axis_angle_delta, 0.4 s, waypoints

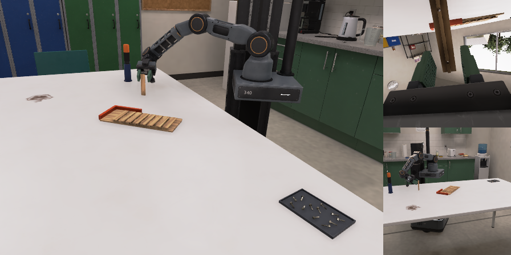R 56 -566 89, 90 0 -44, 0 100 -1, 42. Base. Camera 1481 -216 469, -91 -6 -41, -8 100 3

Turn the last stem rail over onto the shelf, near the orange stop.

position: 0.5 -0.1 1.4; rotation: 0.02 1.00 0.00 23.3
base: 0.0 0.0 0.0
